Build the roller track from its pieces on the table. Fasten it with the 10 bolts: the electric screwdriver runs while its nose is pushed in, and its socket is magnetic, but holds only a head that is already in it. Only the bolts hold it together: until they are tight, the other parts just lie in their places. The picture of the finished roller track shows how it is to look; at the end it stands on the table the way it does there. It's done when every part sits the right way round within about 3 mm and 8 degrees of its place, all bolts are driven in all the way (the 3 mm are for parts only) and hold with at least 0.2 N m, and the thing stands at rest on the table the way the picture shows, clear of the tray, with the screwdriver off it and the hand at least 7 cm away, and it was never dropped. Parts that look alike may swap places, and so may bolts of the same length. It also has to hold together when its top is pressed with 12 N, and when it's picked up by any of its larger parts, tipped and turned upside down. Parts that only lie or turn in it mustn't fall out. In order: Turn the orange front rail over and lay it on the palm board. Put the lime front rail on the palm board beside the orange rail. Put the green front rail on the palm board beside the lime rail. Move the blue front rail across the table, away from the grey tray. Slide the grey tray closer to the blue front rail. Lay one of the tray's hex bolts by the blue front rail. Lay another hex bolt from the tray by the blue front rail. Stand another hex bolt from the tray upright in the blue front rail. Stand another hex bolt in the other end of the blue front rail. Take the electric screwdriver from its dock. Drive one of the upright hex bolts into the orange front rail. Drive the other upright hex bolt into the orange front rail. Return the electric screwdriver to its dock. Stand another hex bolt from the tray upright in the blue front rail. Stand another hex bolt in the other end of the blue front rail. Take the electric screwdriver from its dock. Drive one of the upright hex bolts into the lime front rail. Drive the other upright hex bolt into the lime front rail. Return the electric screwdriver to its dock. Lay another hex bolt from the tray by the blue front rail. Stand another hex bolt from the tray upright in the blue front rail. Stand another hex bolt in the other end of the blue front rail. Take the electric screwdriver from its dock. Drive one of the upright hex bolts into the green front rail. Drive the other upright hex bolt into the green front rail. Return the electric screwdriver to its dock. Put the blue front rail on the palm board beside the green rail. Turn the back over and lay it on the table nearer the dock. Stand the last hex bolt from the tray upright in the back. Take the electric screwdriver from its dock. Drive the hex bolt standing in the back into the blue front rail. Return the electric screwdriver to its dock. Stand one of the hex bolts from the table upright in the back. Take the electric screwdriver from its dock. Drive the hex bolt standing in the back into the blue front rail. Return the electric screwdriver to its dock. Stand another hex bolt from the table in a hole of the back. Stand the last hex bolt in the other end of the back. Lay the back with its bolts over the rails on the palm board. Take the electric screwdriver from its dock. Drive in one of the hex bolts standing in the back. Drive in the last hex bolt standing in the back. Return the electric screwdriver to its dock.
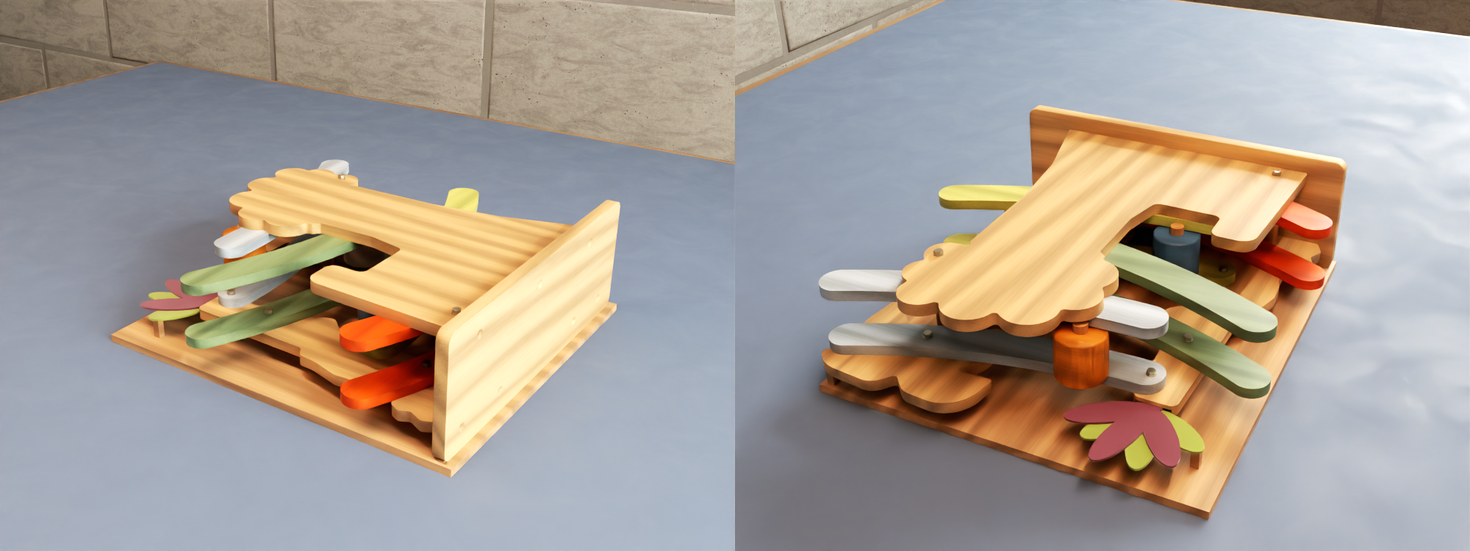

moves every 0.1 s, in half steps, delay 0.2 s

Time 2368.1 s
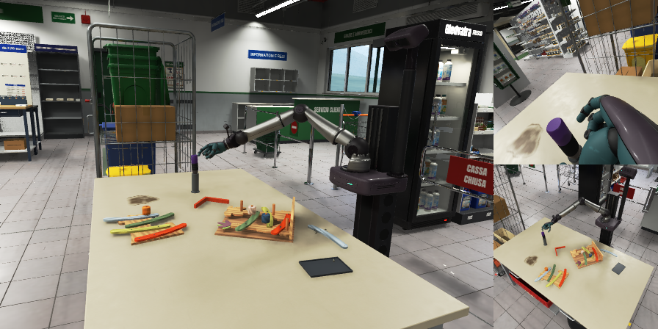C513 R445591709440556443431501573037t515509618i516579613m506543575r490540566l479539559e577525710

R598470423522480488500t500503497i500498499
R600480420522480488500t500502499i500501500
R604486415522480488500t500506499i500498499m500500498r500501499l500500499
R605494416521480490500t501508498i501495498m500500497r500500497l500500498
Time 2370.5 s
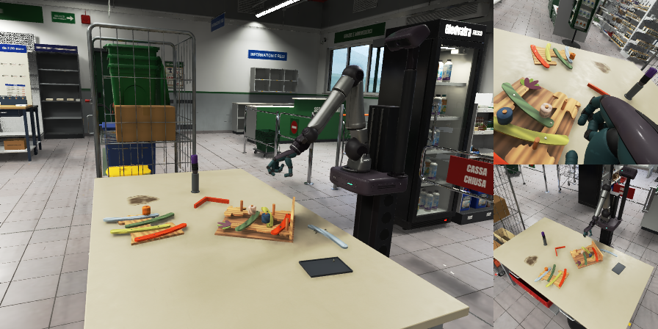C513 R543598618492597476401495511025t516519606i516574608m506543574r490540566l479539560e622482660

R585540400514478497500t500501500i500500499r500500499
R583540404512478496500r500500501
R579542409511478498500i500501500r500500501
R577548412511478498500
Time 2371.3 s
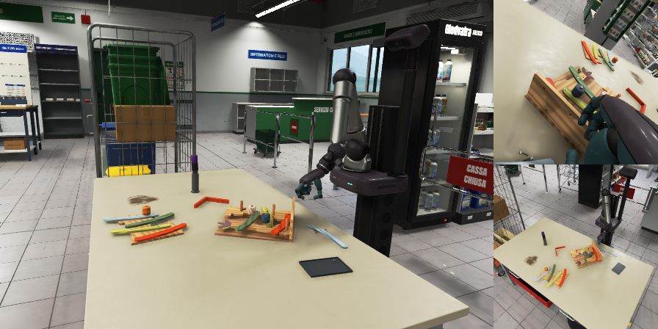C513 R570614586499600491401498485023t516520606i517574607m506543574r490540566l479539560e605490641

R568574422509476501500
R560574434506480502500
R551574445506482502500
R539564459
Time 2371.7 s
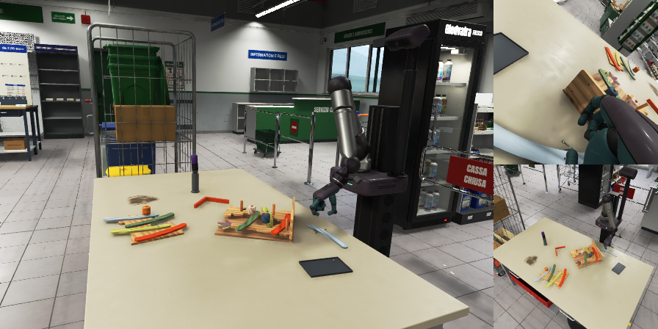C513 R583626571499600497404499471023t516520606i517573607m506543574r490540566l479539560e598500624

R529552471502492501500
R519534482
R512520489
R506508494
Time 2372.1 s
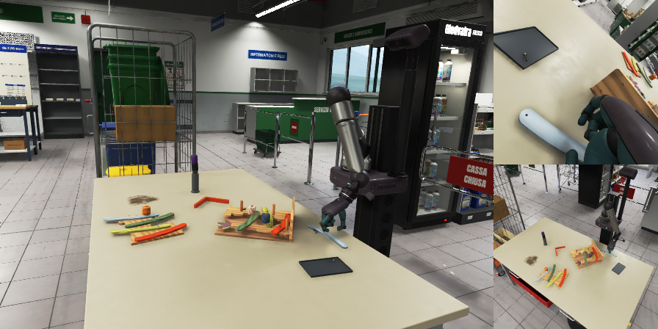C513 R589637564499600500407499464023t516520606i517573607m506543574r490540566l479539560e596509613

hold
hold
hold
hold
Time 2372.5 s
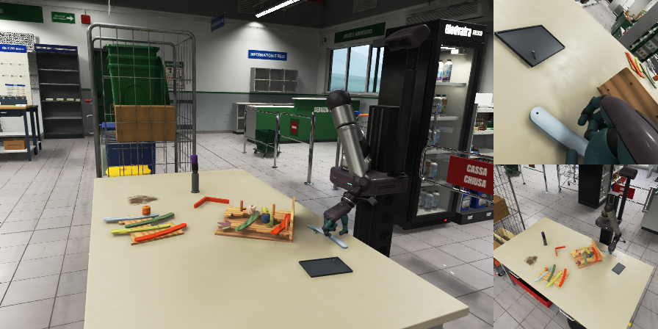C513 R590639562499600500407499464023t516520606i517573607m506543574r490540566l479539560e595510612

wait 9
R502500501
R503504499
R501510498
R501516498
R503520499
R503520499500498500500
R501514498
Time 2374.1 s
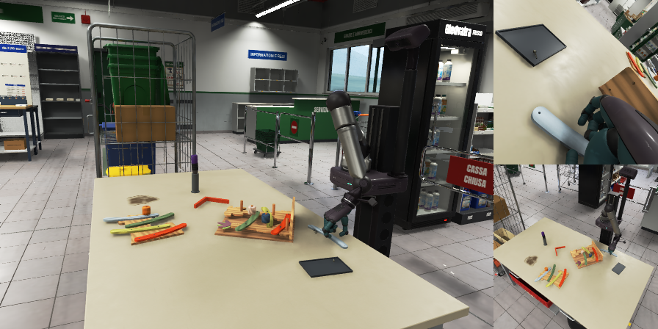C513 R590641562499600500407499464023t516520606i517573607m506543574r490540566l479539560e595512610

R500508500
hold
R501500503
Rt500501500
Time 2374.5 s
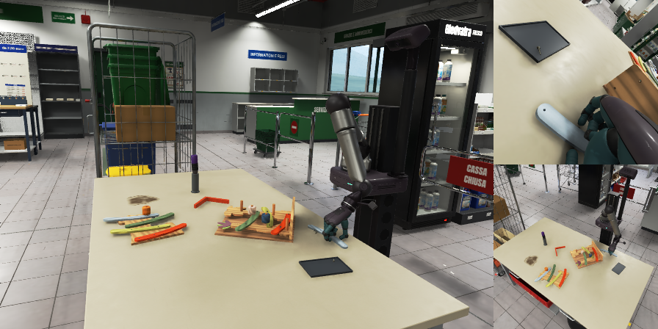C513 R590644561499600500407499463023t516520606i517573607m506543574r490540566l479539560e594514609

Rt500505499i500496499m500500499r500500498l500500499
Rt501509498i501492498m500500497r500500497l501500497
Rt501511498i502489497
Rt501509498i501491498m500500497r500500497l501501497
Rt501507499m500500497r500500497l501501497
Rt501508498i501493498m500500497
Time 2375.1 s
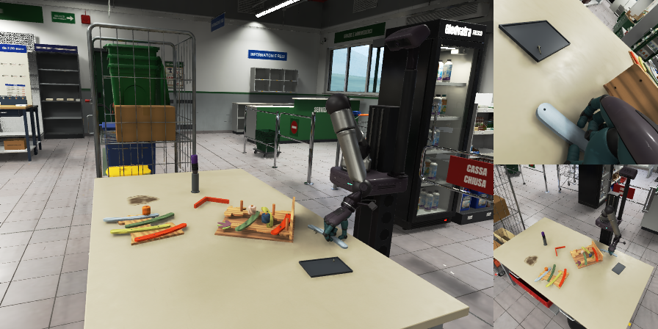C513 R590644561499600500407499463012t517528605i518566605m506543571r490540564l479539557e594514609

Rt501509497i501492497m500500497r500500497l500500498
Rt501509497i502490497m500500497l500500498
Rt501510497m500500497r500501497l500500498
Rm501500497r500501497l500501498
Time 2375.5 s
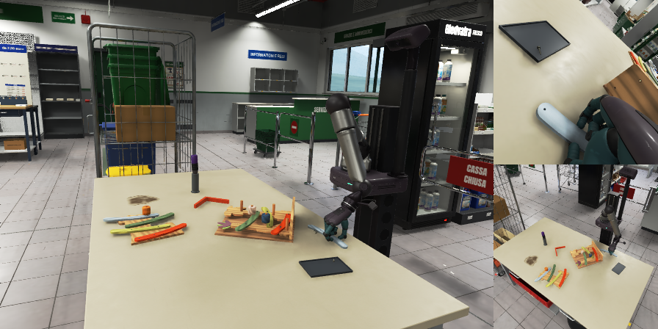C513 R590644561499600500407499463011t517529605i517566606m506543567r490540560l479540554e594514609

R501498503
R499496502m500501498r500501498
R499490502l500501499
R501482503m500501499r499501499
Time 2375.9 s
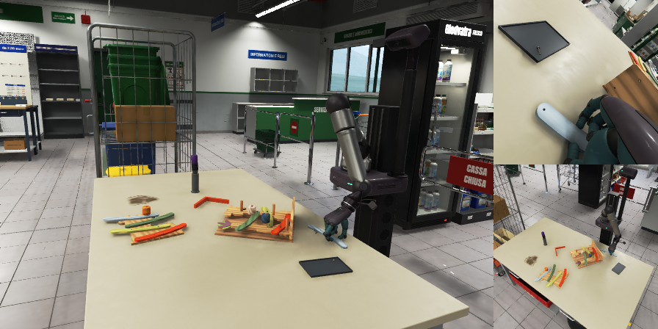C513 R590644561499600500407499463011t517529606i518566607m507544564r490541557l479541552e594514609

R501476503r499502499
R502474504
R501478503
R502486501
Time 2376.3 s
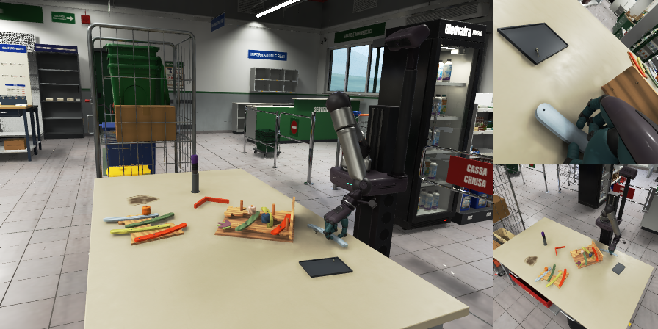C513 R590641561499600500407499463012t517529606i518566607m507545563r490543556l478542551e595511611

R502492501
hold
hold
hold
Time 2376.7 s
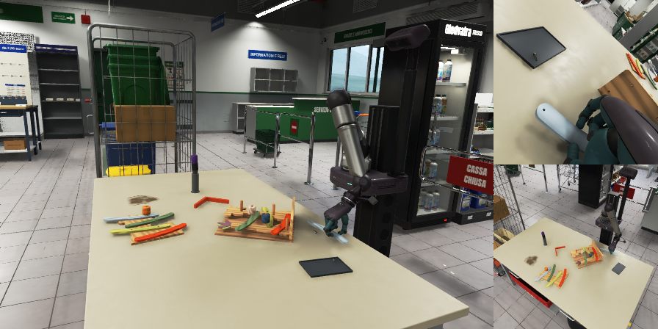C513 R590639561499600500407499463012t517529606i518566607m507545563r490543556l478542551e596510612

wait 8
Rt501510495
hold
hold
hold
hold
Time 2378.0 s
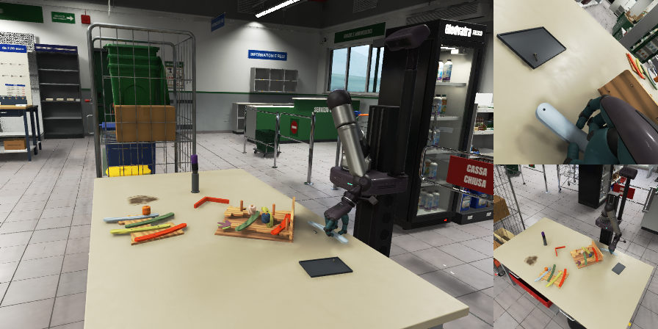C513 R590639561499600500407499463012t518529606i518566607m507545563r490543556l478542551e596510612

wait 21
Ri501490495
hold
hold
hold
Rt500510496
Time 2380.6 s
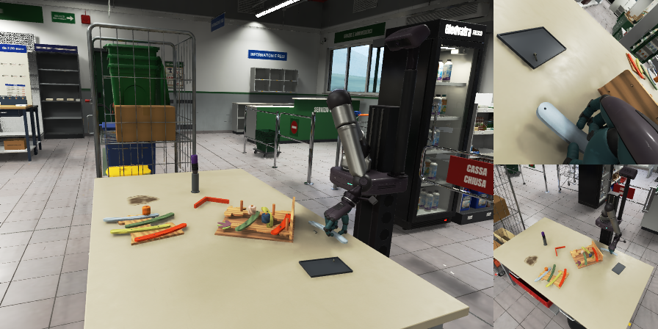C513 R590639561499600500407499463012t518529606i517566607m507545563r490543556l478542551e596510612

hold
hold
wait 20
R499490502
R494480501502502501500
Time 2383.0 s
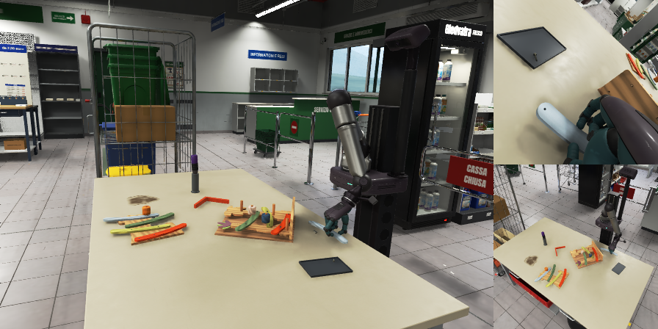C513 R590639561499600500407499463012t517529606i517566607m507545563r490543556l478542551e596510612

R486460503502504504500
R476440503503508507500
R458422509506510509500t500510496
R441412516507512512500
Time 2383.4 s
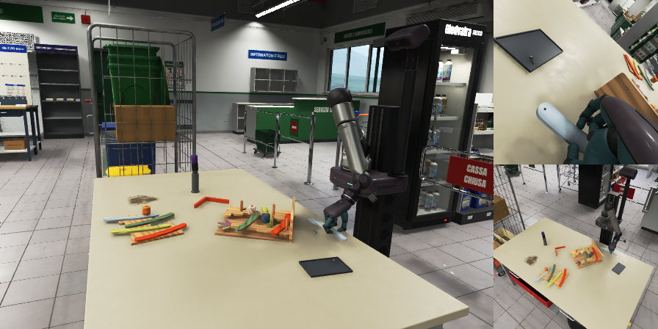C513 R588633561497600501407498465012t517529606i517566607m507545563r490543556l478542551e597506615

R422414523507512512500
R408422528507512512500
R395434532506510509500
R387446533504510508500
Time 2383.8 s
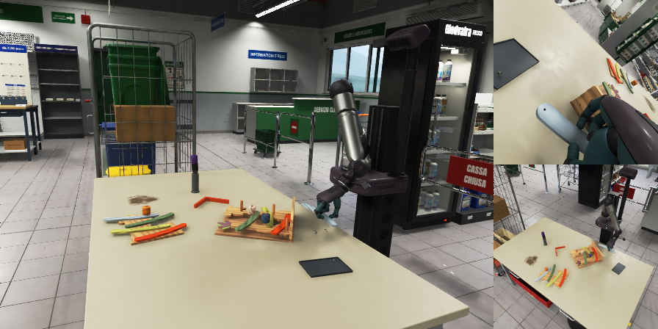C513 R576619565491599505405493471012t517529606i517566607m507545563r490543556l478542551e600498625

R383456536503510507500
R381466539502508504500
R380474543501508503500
R382484549500508500500
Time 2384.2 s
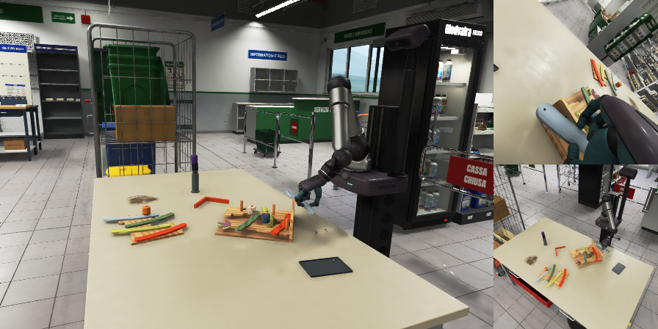C513 R556611571488599508403490476012t517529606i517566607m507545563r490543556l478542551e599495633

R381488551500510500500
R378492551498510499500
R376496550497512498500
R378500551496512495500
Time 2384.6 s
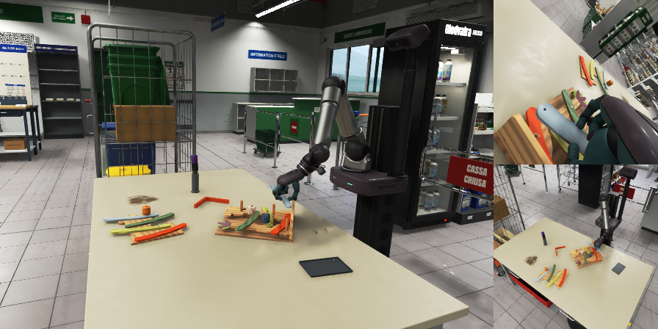C513 R535609579489599509402491481012t517529606i517566607m507545563r490543556l478542551e594496638

R381506551496514495500
R381512551494514494500
R384518548493516493500
R388522546492518490500
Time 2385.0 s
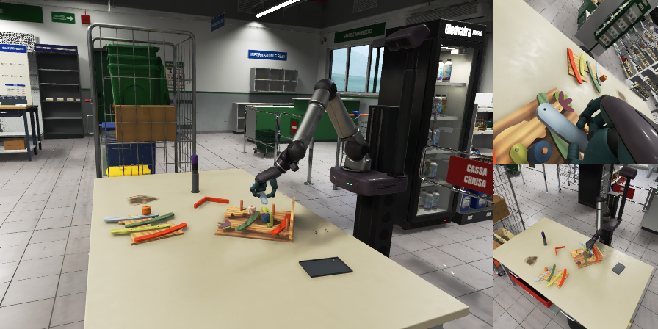C513 R514610587493599507401494489012t517529606i517566607m507545563r490543556l478542551e585501642

R404532540492518490500
R424544536493516493500
R447552525494512494500
R467554517495508497500
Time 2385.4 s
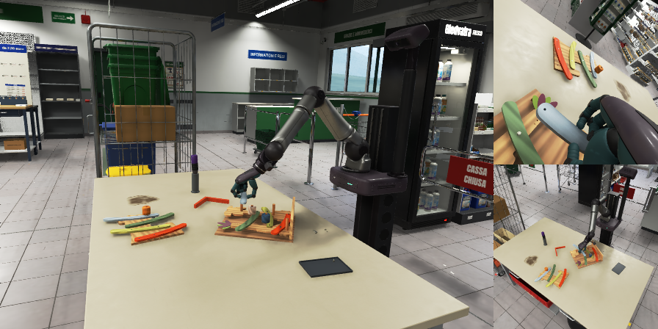C513 R497615594499600503400499500012t517529606i517566607m507545563r490543556l478542551e574510646

R485552509498506499500
R498554506
R504550501
R507546500500500500500
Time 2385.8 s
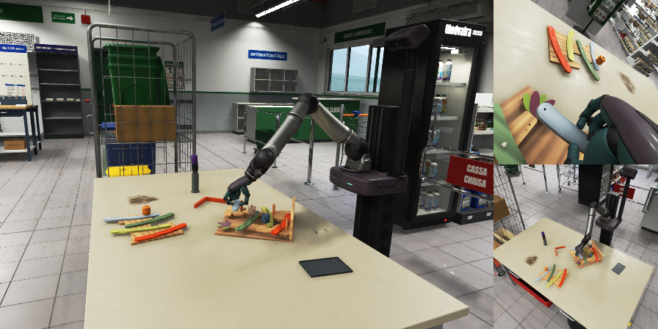C513 R493625596501600502400501504012t517529606i517566607m507545563r490543556l478542551e569516645

R506536499
R503526502
R501516503
R501506503
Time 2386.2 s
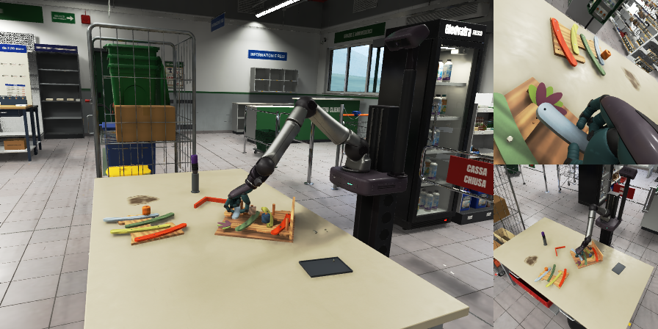C513 R493632596501600502400501504012t517529606i517566607m507545563r490543556l478542551e567520642

hold
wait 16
Rt500510496
hold
hold
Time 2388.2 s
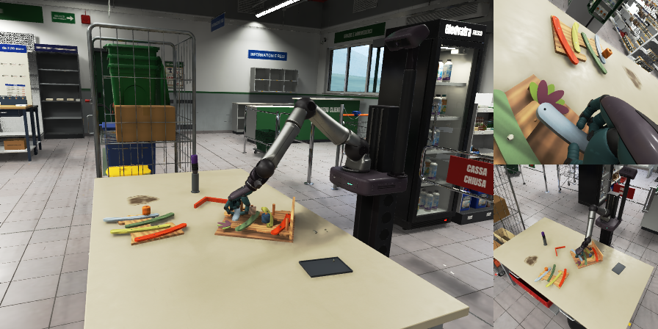C513 R493633596501600502400501504012t517529606i517566607m507545563r490543556l478542551e567520642

hold
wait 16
R502500501501500498500
R502500501502498497500
R503502502504498498500
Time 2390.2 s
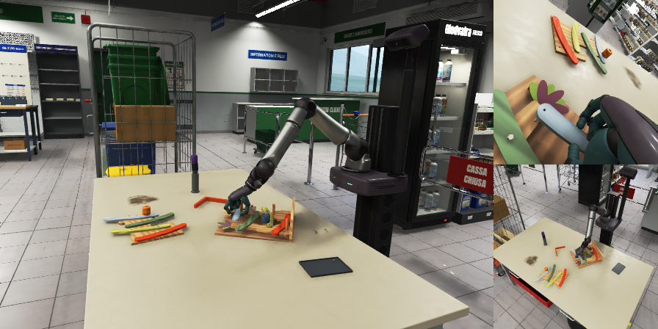C513 R493633596501600502400501504012t517529606i517566607m507545563r490543556l478542551e567520642

R503502502504498498500
R504504501
R503506499
R502506501
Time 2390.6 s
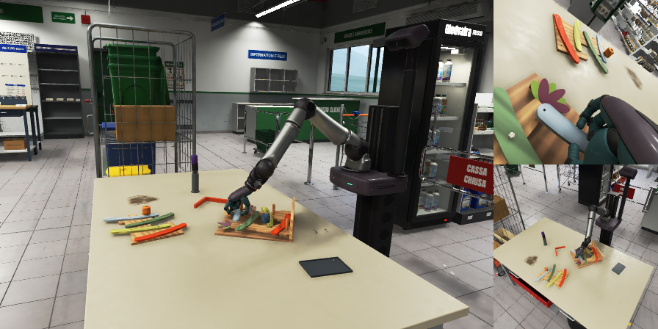C513 R494634596503600504400503503012t517529606i517566607m507545563r490543556l478542551e566521642

R501506503
R501506503
hold
R502504501
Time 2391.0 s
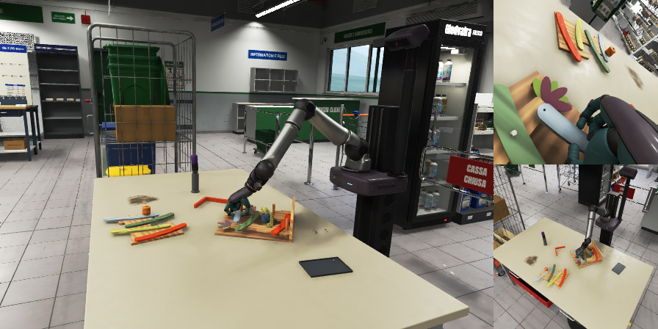C513 R494635596503600504400503503012t517529606i517566607m507545563r490543556l478542551e566522642

R502502501
R502502501
R502500501
hold
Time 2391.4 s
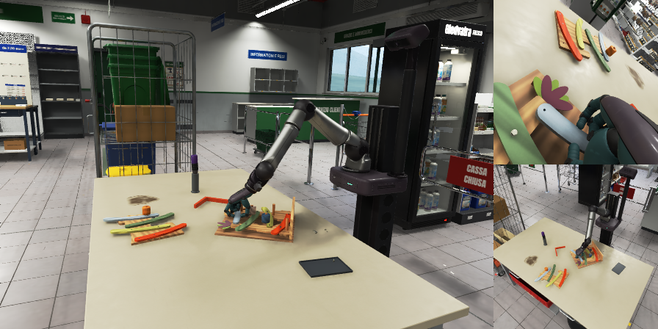C513 R494636596503600504400503503012t517529606i517566607m507545563r490543556l478542551e565522642

R502500504
hold
R499500504
R498498503
R497498501
R498498499
hold
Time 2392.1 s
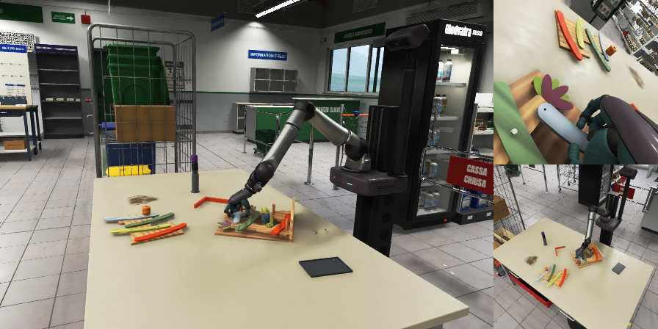C513 R494636596503600504400503503012t517529606i517566607m507545563r490543556l478542551e565523642

R503500499
R504500501
hold
R503498502
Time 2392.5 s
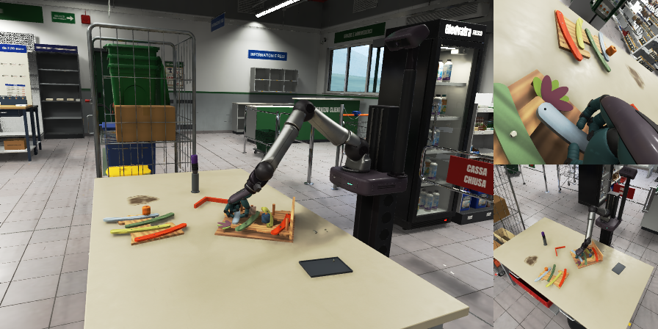C513 R494636596503600504400503503012t517529606i517566607m507545563r490543556l478542551e565523641

hold
R501498503
hold
hold
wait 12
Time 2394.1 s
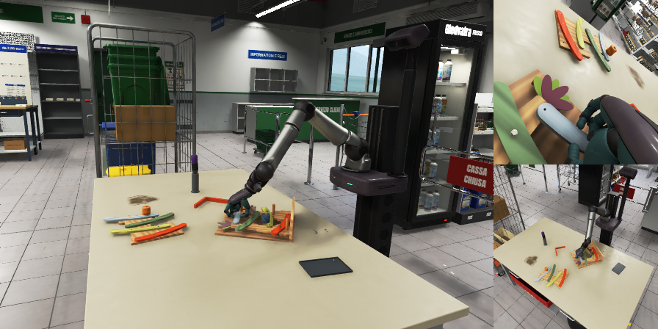C513 R494637596503600504400503503012t517529606i517566607m507545563r490543556l478542551e565523641

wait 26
Rt501510495
Rt500509496i501492496
Rt500504499i501496499
Rt500499500i500501500
Rt500497501i500503500
Rt499496501i499504500
hold
Rt500498499m500499503r500498502l500499502
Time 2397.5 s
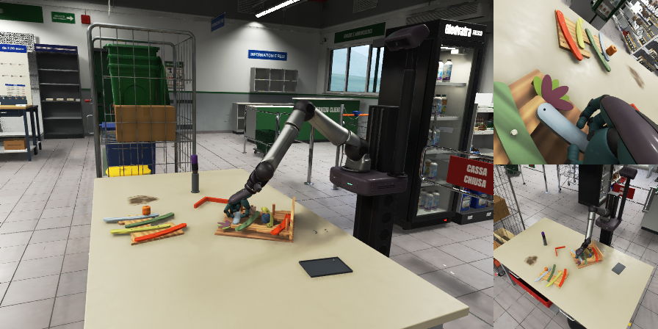C513 R494637596503600504400503503016t517526607i517568607m507545563r490543556l478542551e565523641

Rm500499507r500499504l500499503
Rt501497499i500503500m500498507r500498507l501497504
Rt500496500i499504500m500500506l501499505
Rm499500505r500500504
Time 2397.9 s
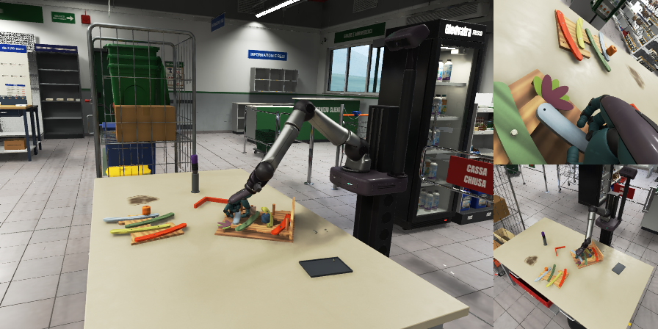C513 R494637596503600504400503503018t517524606i517570607m507543569r490541560l478540554e565523641

Ri500501500r500500502l500500503
Rr500500502
R502496501l500500502
R502492501r500500502
R502482501r500499501
